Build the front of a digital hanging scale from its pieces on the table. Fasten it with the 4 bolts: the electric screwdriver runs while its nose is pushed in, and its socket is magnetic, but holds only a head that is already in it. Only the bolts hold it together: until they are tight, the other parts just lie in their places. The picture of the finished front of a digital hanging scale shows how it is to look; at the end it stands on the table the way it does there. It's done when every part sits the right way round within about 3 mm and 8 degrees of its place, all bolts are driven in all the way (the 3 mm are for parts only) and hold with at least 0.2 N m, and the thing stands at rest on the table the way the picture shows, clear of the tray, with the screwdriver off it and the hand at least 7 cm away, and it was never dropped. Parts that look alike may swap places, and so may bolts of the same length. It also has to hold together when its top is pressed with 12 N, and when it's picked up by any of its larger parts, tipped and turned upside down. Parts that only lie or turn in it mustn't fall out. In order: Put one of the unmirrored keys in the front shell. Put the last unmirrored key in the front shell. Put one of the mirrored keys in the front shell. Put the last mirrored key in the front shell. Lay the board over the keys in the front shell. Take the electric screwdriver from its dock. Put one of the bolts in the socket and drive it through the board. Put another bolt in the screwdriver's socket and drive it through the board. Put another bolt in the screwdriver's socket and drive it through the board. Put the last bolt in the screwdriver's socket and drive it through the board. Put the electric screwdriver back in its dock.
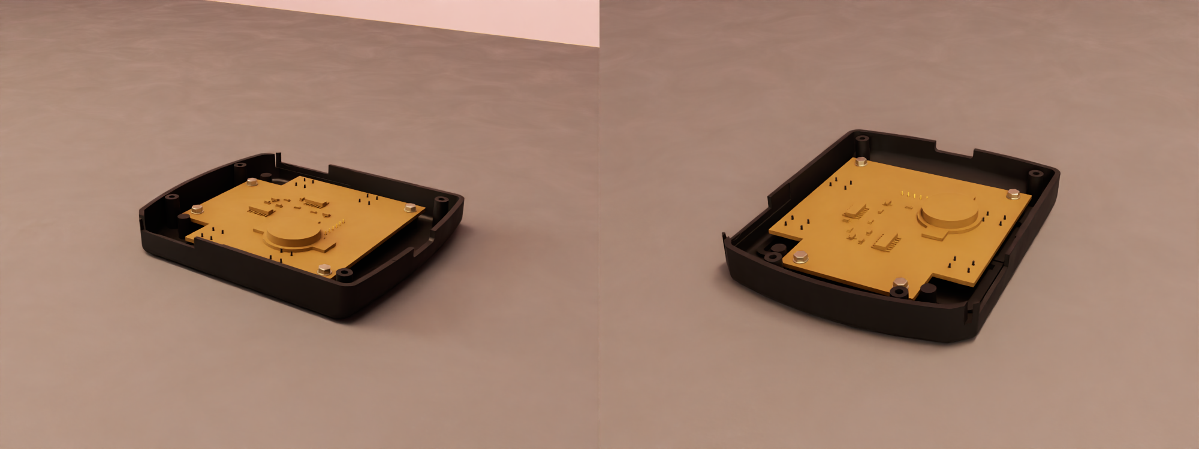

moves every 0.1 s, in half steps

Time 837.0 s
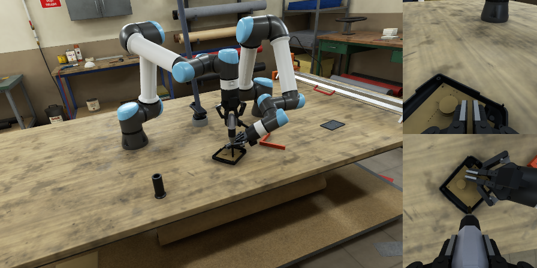C526 R524618509500600500599500515031 L522660532414550508509499600006

hold
R500500500 L500502500
R500504500 L500504500
R501506498 L500506500
R501508498 L500508500
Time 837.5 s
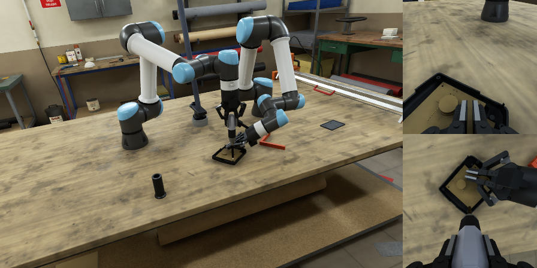C526 R524619509500600500599500515031 L522661532414550508509499600006

R501506498 L500506500
hold
L500500500
hold
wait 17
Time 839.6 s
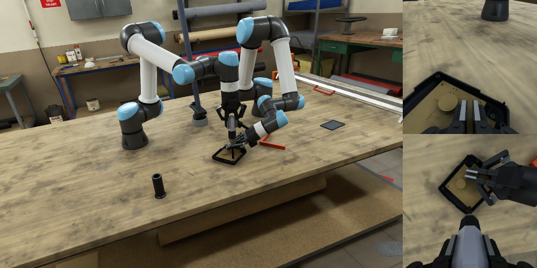C526 R524620509500600500599500515031 L522661532414550508509499600006

R499500502501500498500
R497500501
R498500499
R500502500
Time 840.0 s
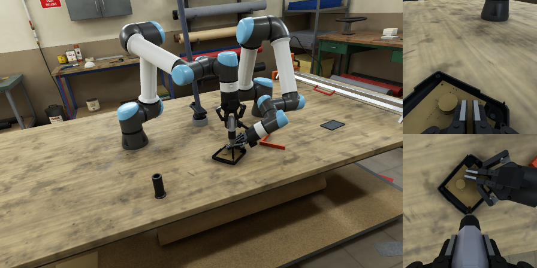C526 R524620509501600500599499515031 L522661532414550508509499600006

R500504500
hold
R500500500
R500502500
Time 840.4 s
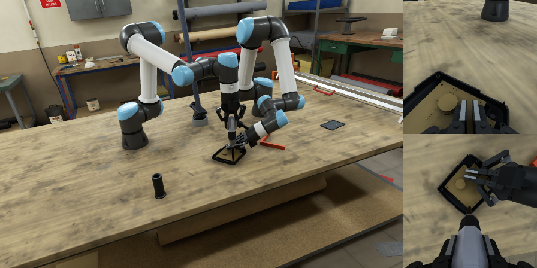C526 R524621509501600500599499515031 L522661532414550508509499600006

R500504500
R500504500
R500502500
R500504500
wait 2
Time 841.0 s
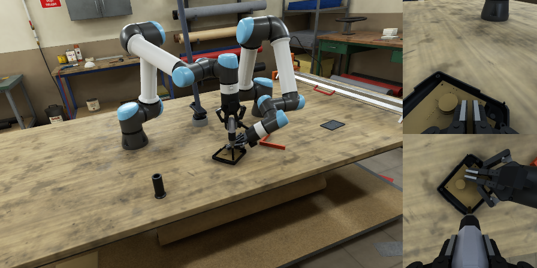C526 R524622509501600500599499515031 L522661532414550508509499600006

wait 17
R500504500 L500502500
R500508500 L500508500
R500510500 L500510500
R500510500 L500512500
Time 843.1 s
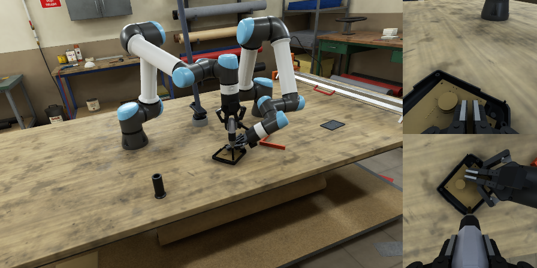C526 R524623509501600500599499515031 L522662532414550508509499600006

R500510500 L500512500
R500512500
hold
hold
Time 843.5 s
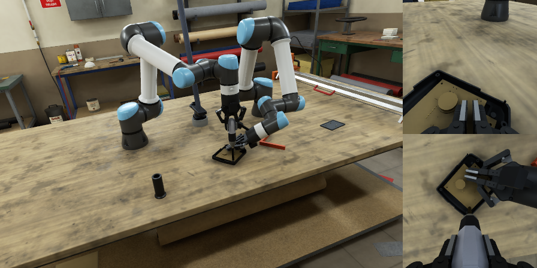C526 R524623509501600500599499515031 L522663532413549508509500600006

R499512502
hold
R500512500
hold
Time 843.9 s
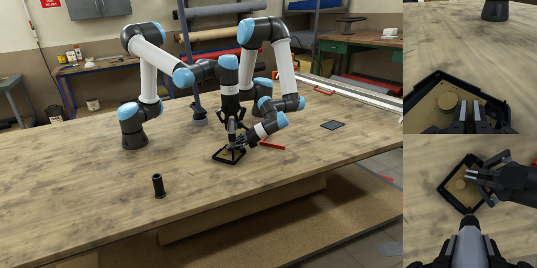C526 R524623509501600500599499515031 L522663532413549508509499600006

R498514499
hold
R499512502
hold
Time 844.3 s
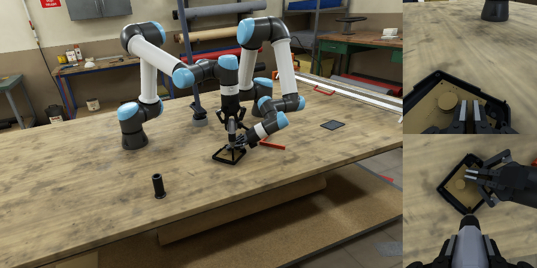C526 R524624509501600500599499515031 L522663532413549508509499600006

hold
R500512500
hold
R498514499 L500510500
